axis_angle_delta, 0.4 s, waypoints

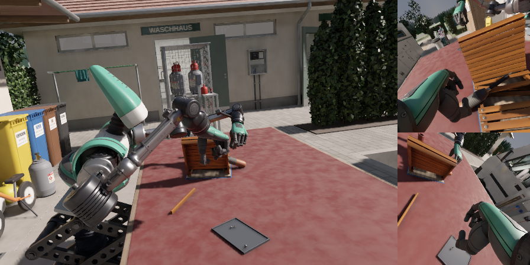R 489 -344 192, 0 0 -100, 77 64 0, 13, tips 17 27 106, 17 66 107, 6 44 74, -10 41 66, -21 39 59. L 658 76 93, -29 -15 -94, 2 99 -17, 12, tips 17 -28 106, 17 -67 108, 6 -43 74, -10 -40 66, -21 -39 59. Base. Camera 358 -1144 481, 12 97 -22, 99 -14 -9

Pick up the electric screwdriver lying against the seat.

right position: 0.0 0.0 0.0; gripper: 1.2; thumb: -0.1 0.0 0.0; index: 0.0 0.0 0.0; middle: 0.0 0.0 0.0; ring: 0.0 -0.1 0.0; little: 0.0 0.0 0.0
left position: 0.2 0.1 -0.4; rotation: 0.69 -0.46 0.56 0.4; gripper: 1.3; thumb: 0.0 0.1 0.0; index: 0.1 0.0 0.0; middle: 0.0 0.0 -0.1; little: -0.1 0.0 0.0
base: 0.0 0.0 0.0
